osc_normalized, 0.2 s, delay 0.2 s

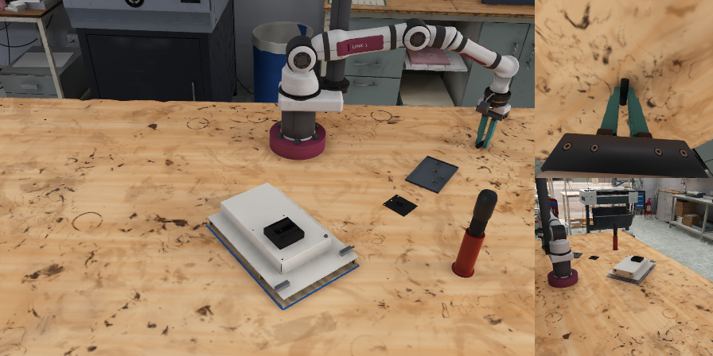R -17 563 12, 0 0 -100, -73 -68 0, 13. Camera 1276 -46 815, -80 -3 -60, -4 100 0

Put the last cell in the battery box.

[0.086, -0.052, 0.047, -0.002, 0.000, -0.133, 1.00]
